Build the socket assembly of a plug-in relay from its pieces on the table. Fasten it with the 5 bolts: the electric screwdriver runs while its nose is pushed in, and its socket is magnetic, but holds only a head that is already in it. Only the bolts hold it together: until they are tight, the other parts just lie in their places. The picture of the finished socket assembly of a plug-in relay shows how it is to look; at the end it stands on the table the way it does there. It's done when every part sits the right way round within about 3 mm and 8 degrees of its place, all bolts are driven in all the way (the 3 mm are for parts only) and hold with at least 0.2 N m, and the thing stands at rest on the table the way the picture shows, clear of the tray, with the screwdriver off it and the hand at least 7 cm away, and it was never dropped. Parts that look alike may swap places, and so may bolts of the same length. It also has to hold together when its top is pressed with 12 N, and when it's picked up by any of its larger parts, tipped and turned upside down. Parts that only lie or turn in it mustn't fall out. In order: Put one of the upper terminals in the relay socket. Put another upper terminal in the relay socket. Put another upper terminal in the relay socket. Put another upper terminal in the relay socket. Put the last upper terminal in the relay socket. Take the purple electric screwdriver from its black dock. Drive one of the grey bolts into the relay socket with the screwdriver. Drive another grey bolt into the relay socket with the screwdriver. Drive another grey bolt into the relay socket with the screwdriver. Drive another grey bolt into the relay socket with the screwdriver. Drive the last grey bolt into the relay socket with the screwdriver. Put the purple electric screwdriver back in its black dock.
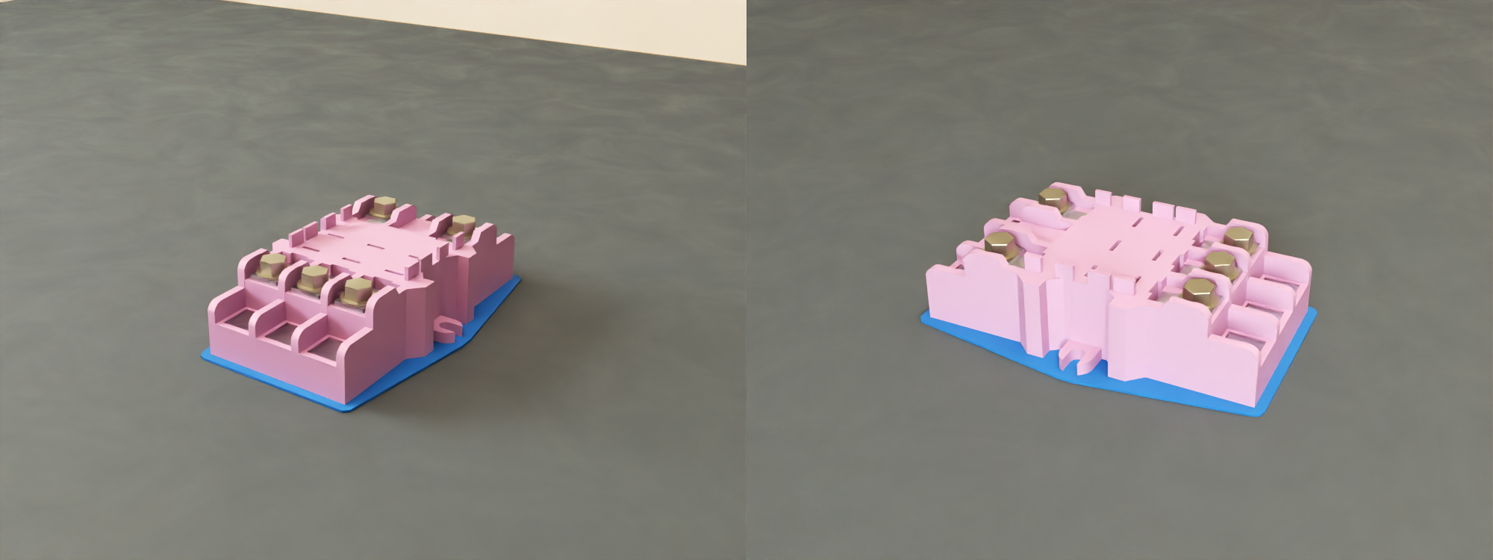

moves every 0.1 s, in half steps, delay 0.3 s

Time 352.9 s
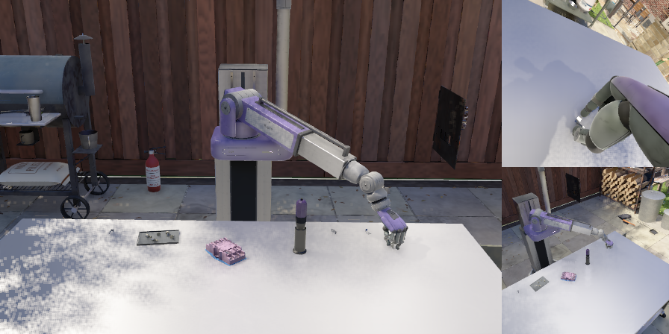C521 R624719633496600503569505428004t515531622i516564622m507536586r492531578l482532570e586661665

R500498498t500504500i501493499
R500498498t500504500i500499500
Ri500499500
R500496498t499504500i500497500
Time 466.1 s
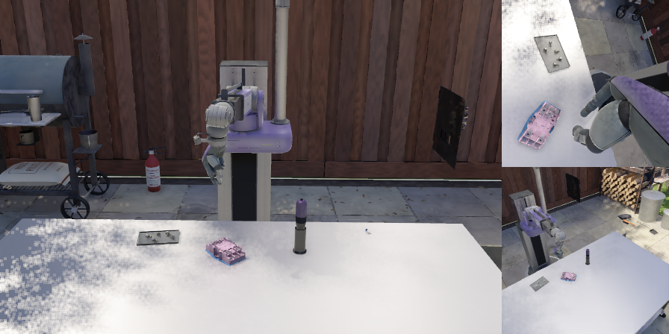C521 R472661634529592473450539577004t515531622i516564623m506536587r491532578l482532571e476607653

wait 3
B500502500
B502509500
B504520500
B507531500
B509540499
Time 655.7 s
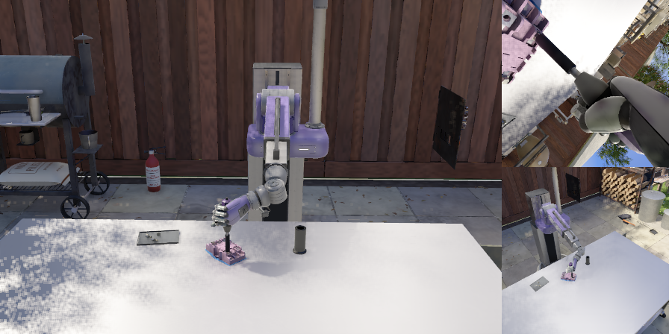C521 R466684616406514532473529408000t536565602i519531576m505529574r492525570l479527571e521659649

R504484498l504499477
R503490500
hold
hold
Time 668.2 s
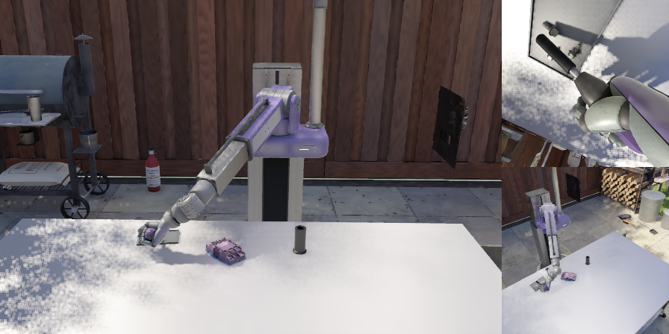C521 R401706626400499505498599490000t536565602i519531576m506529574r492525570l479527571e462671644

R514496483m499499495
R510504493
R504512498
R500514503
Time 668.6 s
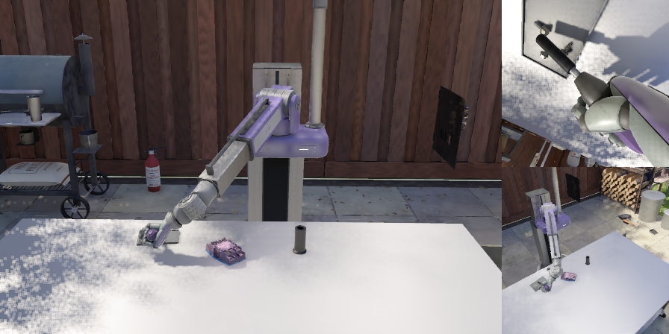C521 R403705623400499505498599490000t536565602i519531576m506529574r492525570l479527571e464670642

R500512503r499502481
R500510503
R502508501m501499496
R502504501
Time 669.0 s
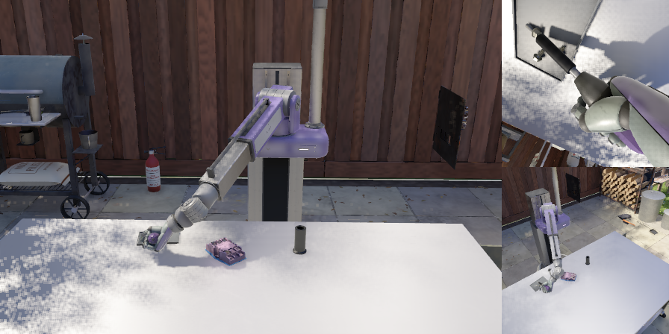C521 R404708622400498505498599490000t536565602i519531576m505529574r492525570l479527571e465672640

R502502501
Rr500503481
hold
Rm500500495
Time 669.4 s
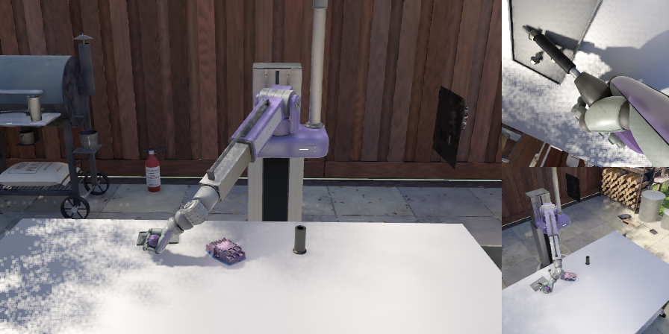C521 R404710622400499505498599490000t536565602i519531576m506529574r491525570l479527571e465674640

Rr501503481
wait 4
R500494503
R499486504
R500484507l504500480
R498488506t498508495
R499492504r500502481
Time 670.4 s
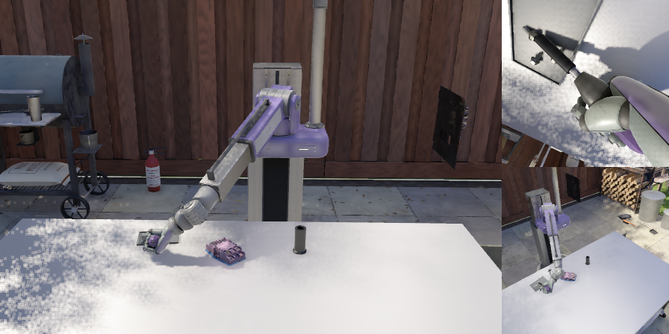C521 R404710622400499505499600491000t536565602i519531576m505529574r492525570l479527571e465674640

R500494507
R501496508
R501498508
R501500506
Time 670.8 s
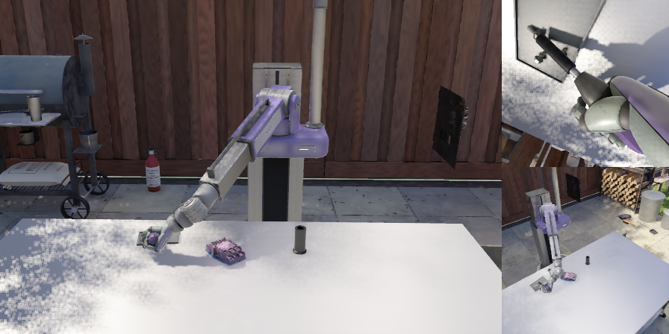C521 R404708623400499505498599490000t537565602i519531576m505529574r492525570l479527571e465673641

R501500506l503500480
R501500506
R501498506
R501498506
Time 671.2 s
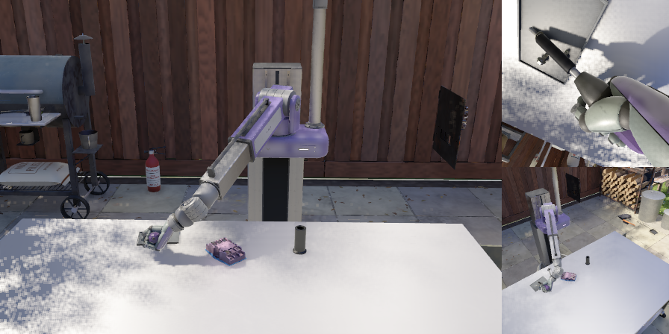C521 R404708624400499505498599490000t537565602i519531576m505529574r492525570l479527571e465673642

R499498504
hold
R500498503
R499500504r499502481
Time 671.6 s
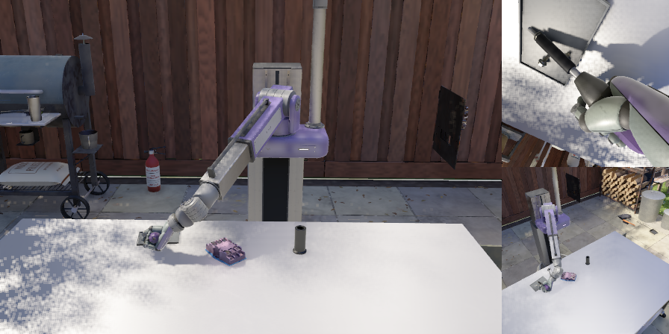C521 R404709625400499505498599490000t537565602i519531576m505529574r492525570l479527571e465673643

Rt497509495
R499498504
R501498506
R500500507
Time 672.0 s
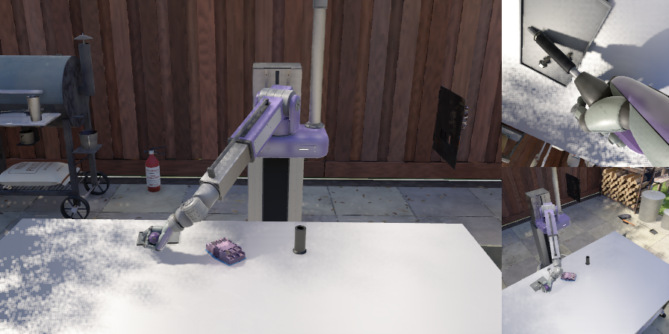C521 R404709626400499505498599490000t537565602i519531576m505529574r491525570l479527571e465674643

Rr500503481
hold
R502498504
R501496506
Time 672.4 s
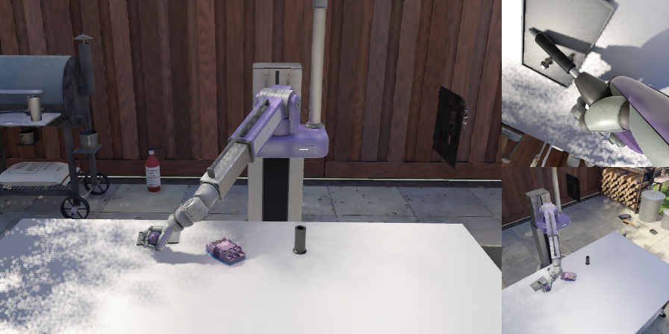C521 R404709626400499505498599490000t536565602i519531576m505529574r491525570l479527571e465674644

R500496507r501503481
R500496507m500499496
R501496506
R500494503
R500494503l504500480
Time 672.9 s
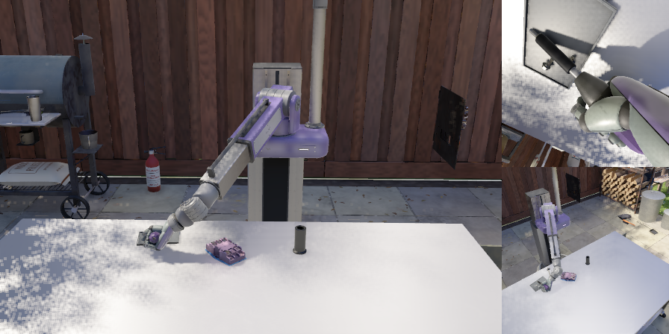C521 R404709627400499505498599490000t536565602i519531576m505529574r492525570l479527571e465674645

R499494504
R499492504
R499490504
R502488504t498509494r500502481
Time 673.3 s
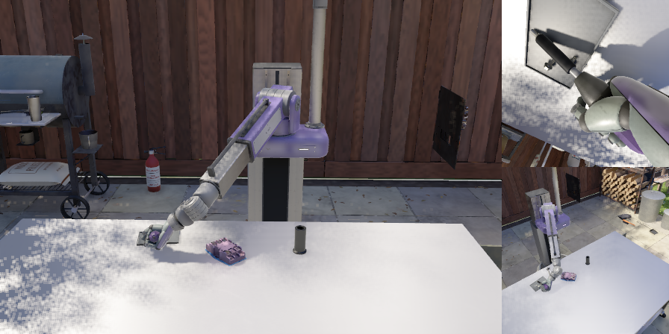C521 R404709628400499505498599490000t536565602i519531576m505529574r492525570l479527571e465673645

R500482507
R500474514m501499495
R499472519
R499476519
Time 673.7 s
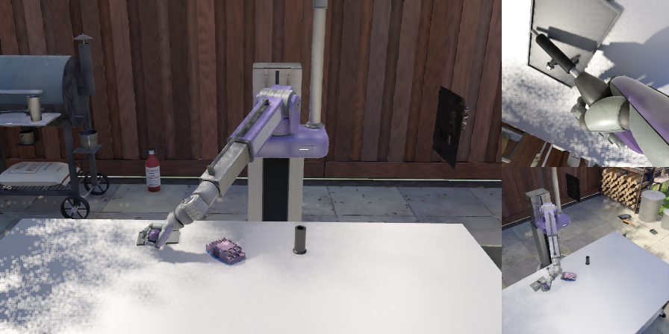C521 R404708628400499505498599490000t537565602i519531576m505529574r492525570l479527571e465672646

R498484513l503500480
R500490507
hold
hold
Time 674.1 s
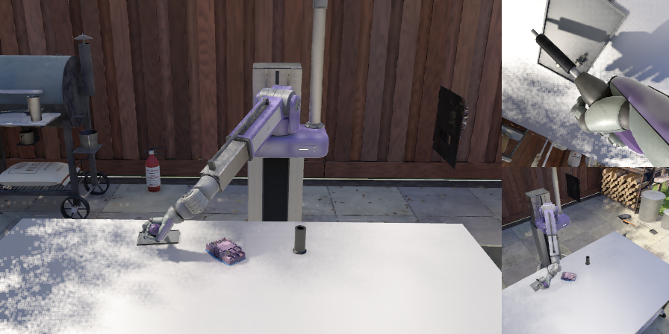C521 R403703631400499505498599489000t537565602i519531576m506529574r492525570l479527571e465668649

Rm500500496r499502481
hold
hold
Rt497509494
Rm500500495
hold
Rr500503481
Rt497508495
hold
hold
Rm499499496r501503481
hold
Rl504500480
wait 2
Rm501500495
hold
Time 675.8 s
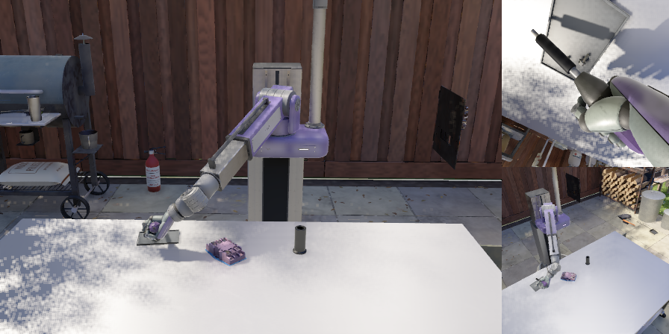C521 R403702632400499505498599490000t536565602i519531576m505529574r492525570l479527571e465668650

Rr500502481
hold
hold
hold
Rl503500480
hold
hold
hold
Rm500499496
Rr499502481
hold
hold
hold
Ri500499476
Rr500503482
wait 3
Rl504500480
Rr501503481
hold
hold
Rm500500495
R503494500
R508488499498500496500
R525478496491502491500
R544470490483506486500r500502481
R566464483474510481500l503500480
R585462477465514480500
R595460477461516479500
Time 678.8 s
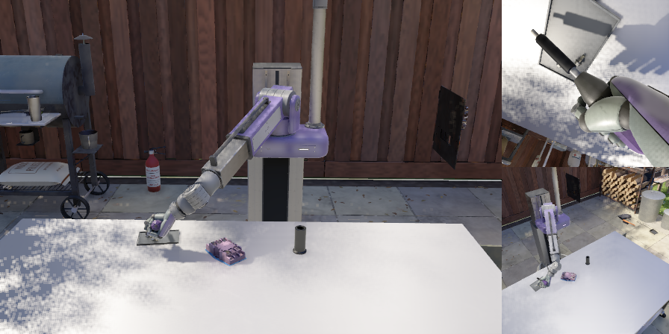C521 R407700631400502506501599486000t536565602i519531576m505529574r492525570l479527571e466665650

R597458481457516481500
R597458486456514486500
R597456486454514489500
R600460481453514493500
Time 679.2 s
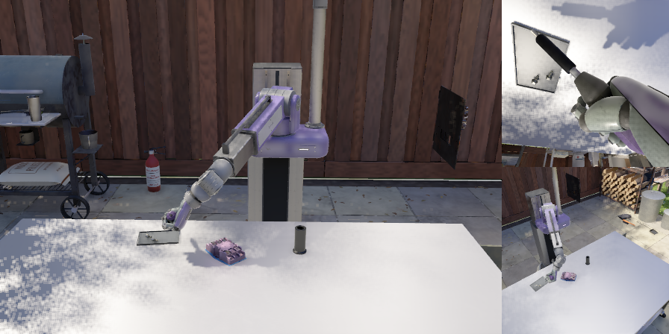C521 R424693627402517513511592462000t536565602i519531576m505529574r492525570l479527571e476654650

R601462479454516496500
R602464477454516502500r499502482
R598464479455516505500
R591472479458514507500
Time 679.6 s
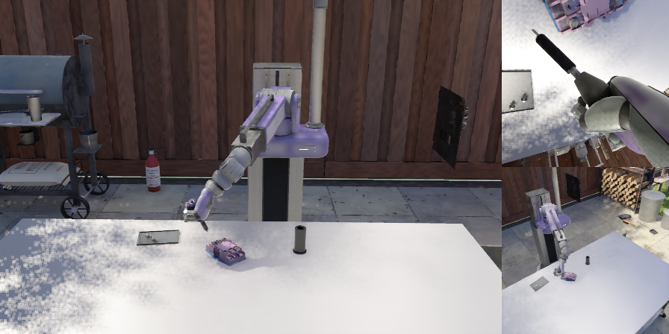C521 R443686623405527515511574434000t536565602i519531576m505529574r492525570l479527571e491646654

R580480481464512509500
R560494484474508509500m501499496
R536508491484504506500r500503482
R514516498t498507496l504500480
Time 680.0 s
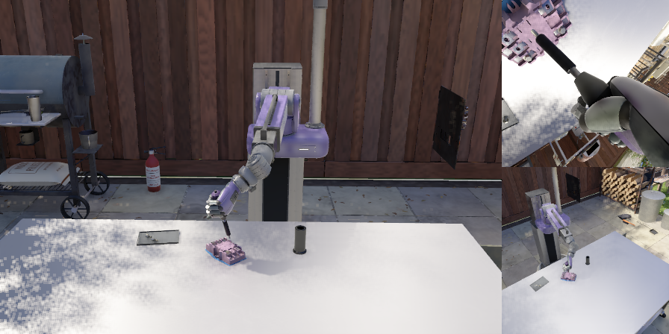C521 R463680619406529517500551414000t536565602i519531576m505529574r491525570l479527571e510644657

R503514502
R499506502
hold
R499498502m500499495r500503481
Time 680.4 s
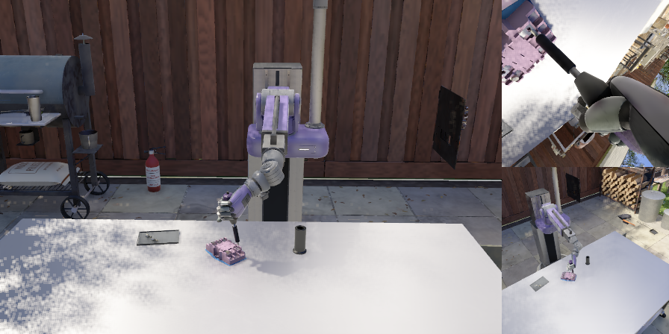C521 R470682617405527517496542409000t537565602i519531576m506529574r491525570l479527571e519648656

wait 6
Rm500500495
Rr501503481
hold
hold
hold
hold
Rl503500481
Rr500502481
Rt497508495
Rm499499496
hold
hold
Rr500502482
hold
Rm501500496
hold
hold
hold
hold
R499498502r499502482
R499502502
R497506500l504500480
R497508500m500499495
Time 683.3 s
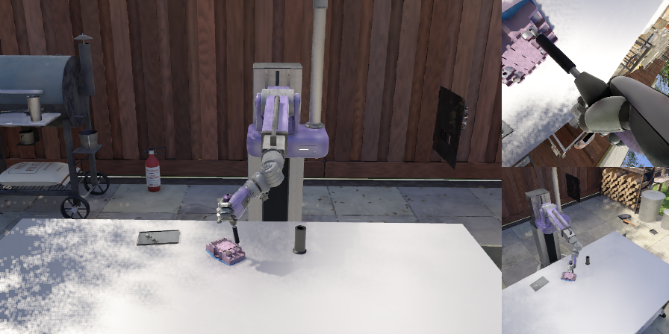C521 R469683617405527517496542410000t536565602i519531576m506529574r492525570l479527571e519649656

R498506503
R498504503r500503482
R498502503
R499502502
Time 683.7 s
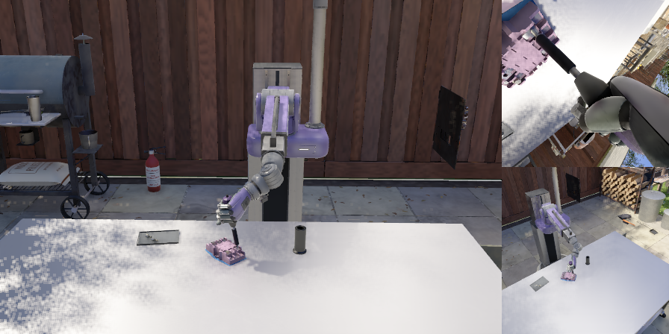C521 R469684616405527517496542410000t536565602i519531576m506529574r491525570l479527571e518650656

R497502500
hold
R496500499r501503482
R497500498499500502500l502502478
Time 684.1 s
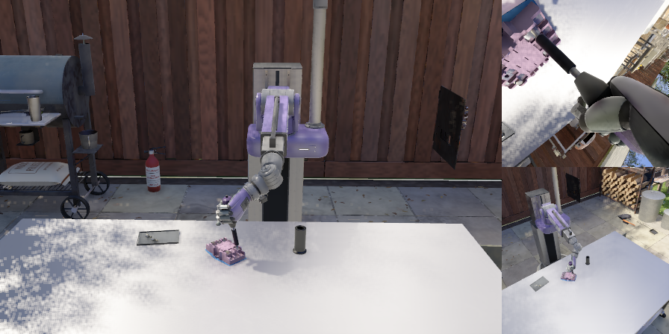C521 R469685617405527517496542410000t536565602i519531576m505529574r491525570l479527571e518651656

R497500498
R497500498
hold
R497498500
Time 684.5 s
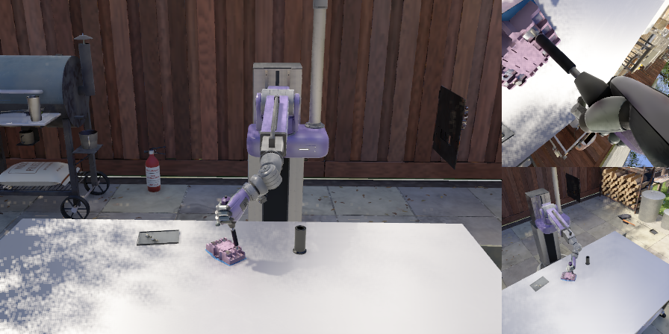C521 R468685616405528517496542409000t536565602i519531576m505529574r492525570l479527571e517651656

hold
Rr500502481
R497498500
Ri501499477
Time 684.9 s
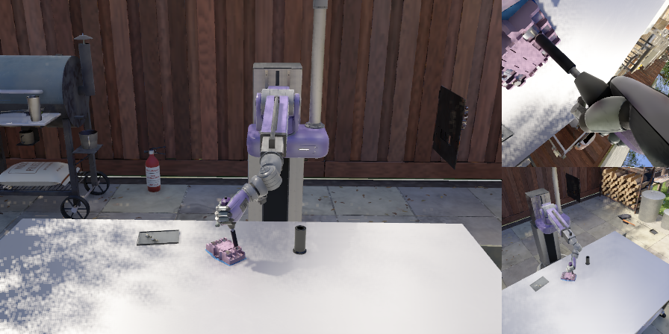C521 R468686616405527517496542410000t536565602i519531576m505529574r492525570l479527571e517651655

Rt498508495
Rl503501478
hold
Rl503501477
Ri500499477
R502498504498502503500
R509496509491502509500m500500496
R514494515488500513500
R517492517487500515500r499502482
R519492518487500515500
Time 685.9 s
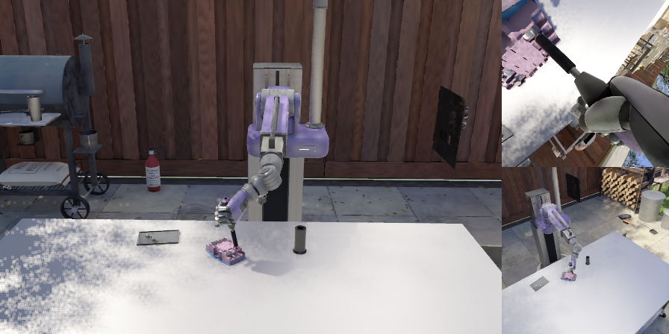C521 R468686616405527517496542410000t537565602i519531576m505529574r492525570l479527571e517651655

R519494518487500515500
R517496514489500512500m501500496
R509500509493502507500
R503502502t497508495r500503482l503501476
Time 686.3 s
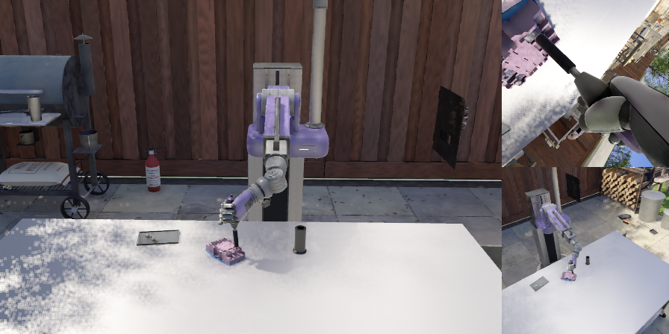C521 R471684619403519515492534406000t537565602i519531576m505529574r491525570l479527570e522655660

hold
R500502500
hold
Rm500499496r501503482
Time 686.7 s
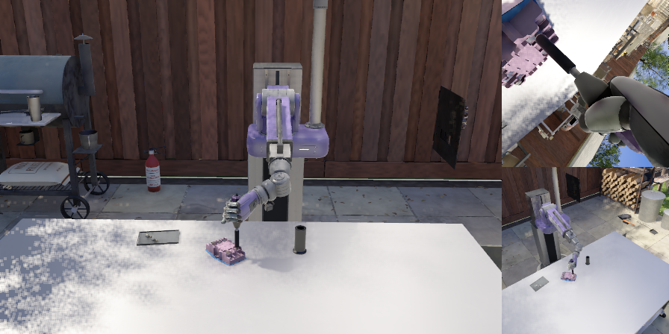C521 R474684621402514515490529405000t537565602i519531576m506529574r491525570l479527570e525658663

R499500502
hold
hold
hold
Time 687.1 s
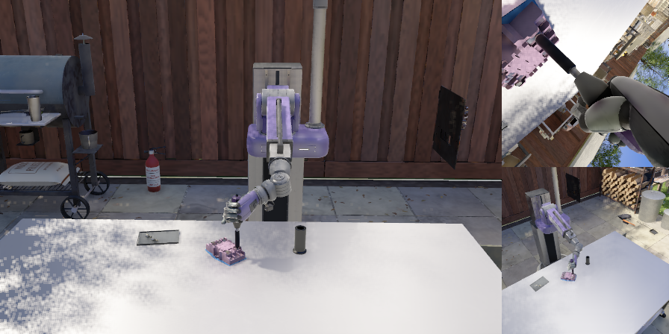C521 R474685620402514515490529405000t537565602i519531576m506529574r492525570l479527570e525658662

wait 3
R498502499m500500496
Rr500502482
R500502500
R499502502l503501475
R500504503
Rl504501476
R498502503
R496502502
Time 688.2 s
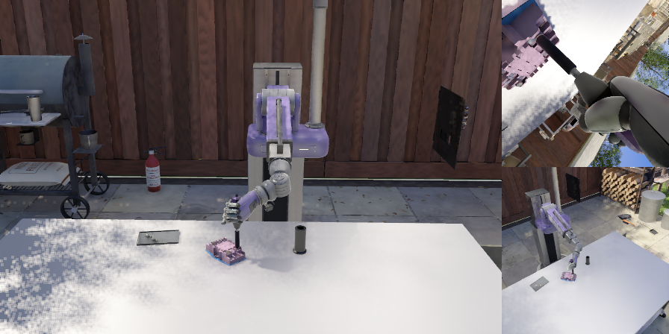C521 R474685620402515515490529405000t537565602i519531576m506529574r492525570l479527570e525659662

R496504502
R496504499m499499495l505500477
hold
R497502498t497509495
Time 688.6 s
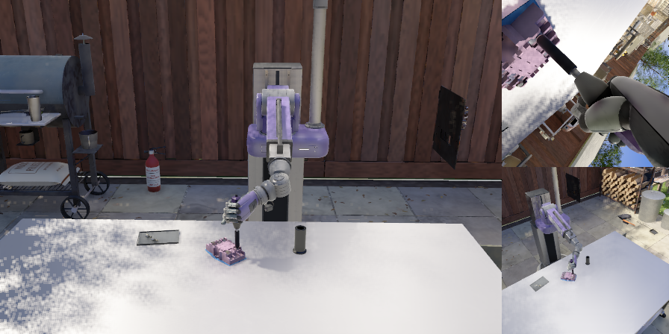C521 R473685621402515515490528405000t537565602i519531576m506529574r492525570l479527570e525659663

R498502499l504500477
R500504500m501499496
hold
hold
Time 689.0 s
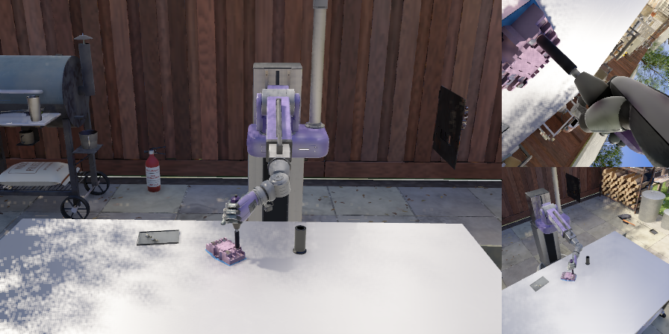C521 R473686620402515515490529405000t536565602i519531576m505529574r492525570l480527571e525659662

R499502502r500503482l503500477
hold
R499504502i500499478
hold
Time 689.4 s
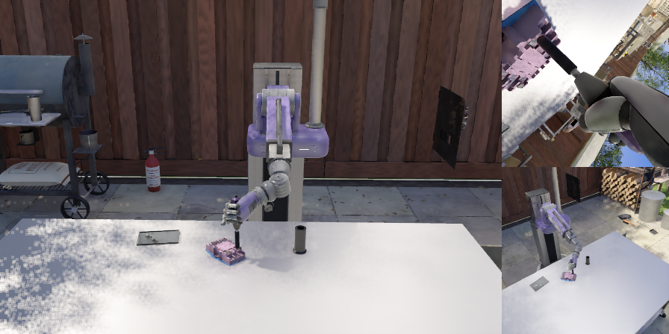C521 R473686620402515515490529405000t536565602i519531576m506529574r492525570l479527571e525659662

hold
Rm500500495
R499504502
Rt498509494
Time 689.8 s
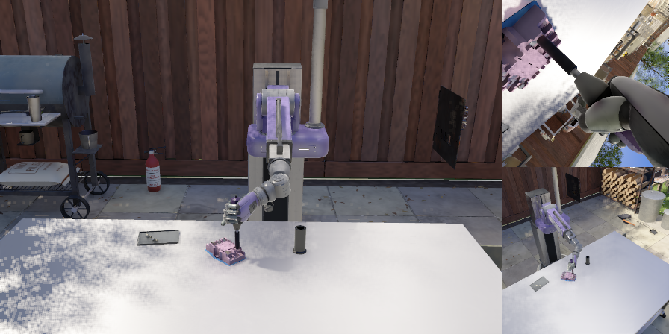C521 R473686621402515515490529405000t536565602i519531576m506529574r492525570l479527570e525659662

R497504500
hold
R499504502
R499504502
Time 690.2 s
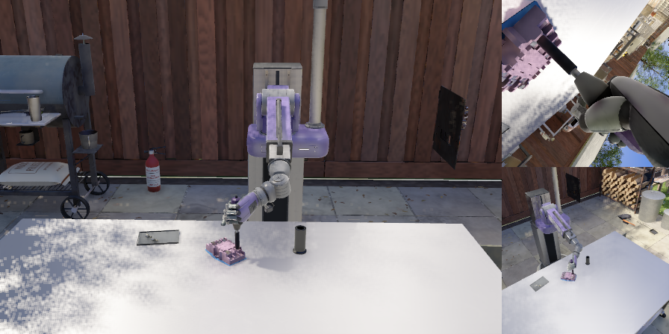C521 R473686621402515515490529405000t537565602i519531576m505529574r492525570l479527570e525660662

Rl504500478
hold
R497504500
Rt497509494m501500496
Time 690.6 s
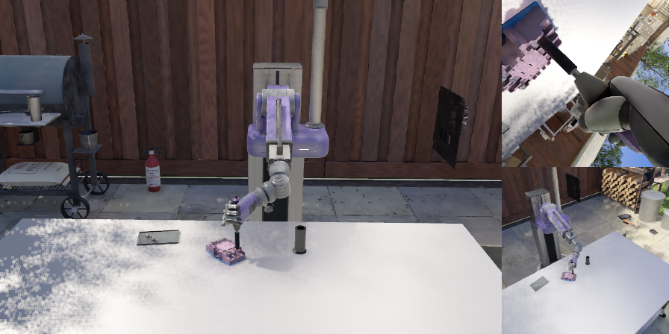C521 R473687621402515515490529405000t537565602i519531576m505529574r492525570l479527570e525660662

R499504502
R499504502
hold
hold
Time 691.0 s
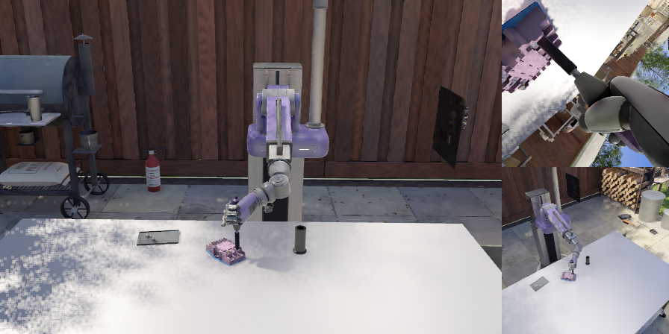C521 R473687620402515514491529405000t537565602i519531576m506529574r492525570l479527570e525660662

R499506502m500499496
hold
R499504502
hold
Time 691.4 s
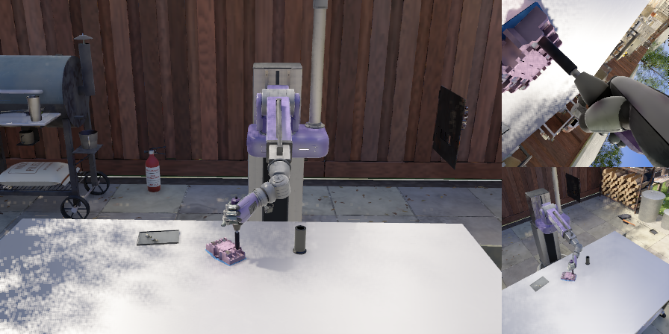C521 R473687620402515515490529405000t536565602i519531576m506529574r492525570l479527570e525660662

hold
R497506500i501499478
hold
hold
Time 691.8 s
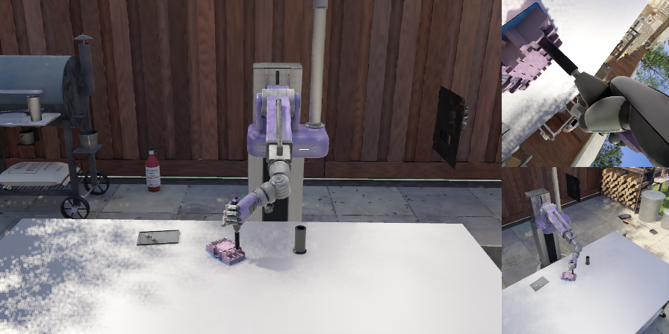C521 R473687621402515515490529405000t536565602i519531576m506529574r492525570l479527570e525660662

R500504500
hold
Ri500500477
hold
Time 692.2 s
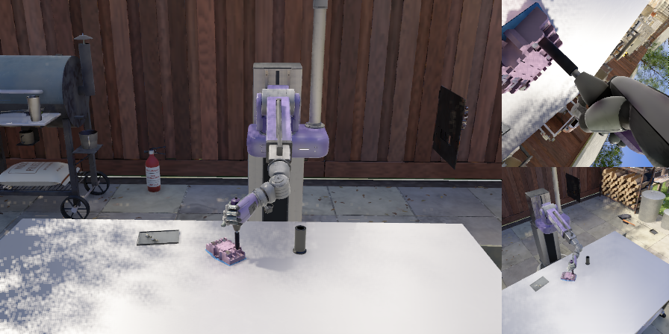C521 R473687621402516515490529405000t536565602i519531576m506529574r492525570l479527570e525660662

Ri500499478m500500495
Rl504501479
hold
Ri501500478
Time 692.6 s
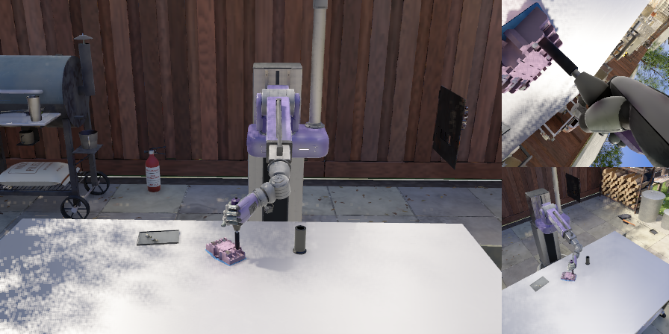C521 R473687621402515515490529405000t536565602i519531576m506529574r492525570l479527570e525660662

Rr500502481
hold
R500502500
R502498501
